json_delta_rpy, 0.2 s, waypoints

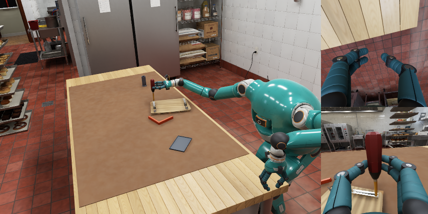R 576 -774 911, 100 -9 -1, -9 -100 1, 24, tips 0 -21 145, 12 21 146, -12 20 147. L 411 399 831, 0 0 -100, -96 27 0, 29, tips 0 24 145, 12 -22 146, -12 -23 146. Base. Camera 1092 1041 1669, -26 -85 -45, -94 33 -7

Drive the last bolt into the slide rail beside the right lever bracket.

{"right": {"position": {"x": 0.0, "y": 0.0, "z": -1.0}, "grip": 0.07, "thumb": {"thumb_x": 0.0, "thumb_y": 23.5, "thumb_z": -10.7}, "index": {"index_x": 0.0, "index_y": -18.1, "index_z": -6.1}, "middle": {"middle_x": 0.0, "middle_y": -18.9, "middle_z": -6.9}}, "left": {"position": {"x": -0.1, "y": 0.1, "z": 0.0}, "thumb": {"thumb_x": 0.0, "thumb_y": -0.1, "thumb_z": 0.0}, "index": {"index_x": 0.0, "index_y": -0.9, "index_z": -0.1}, "middle": {"middle_x": 0.0, "middle_y": -0.1, "middle_z": -0.1}}}
